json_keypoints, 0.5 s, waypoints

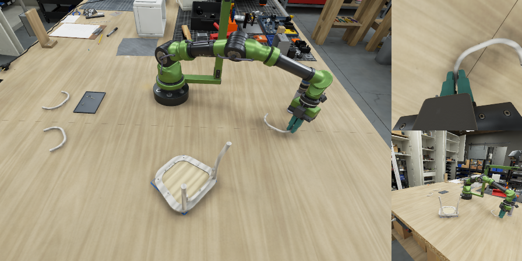R 233 515 36, 11 -13 -99, -76 -65 0, 9. Camera 835 110 656, -68 1 -73, -2 100 3
{"arm": {"points": [219.4, 530.6, 154.2, 243.8, 525.0, 35.9, 221.5, 506.0, 35.9]}}

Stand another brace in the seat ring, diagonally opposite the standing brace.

{"arm": {"points": [259.7, 427.5, 184.0, 269.1, 438.5, 64.5, 251.3, 429.1, 63.9]}}
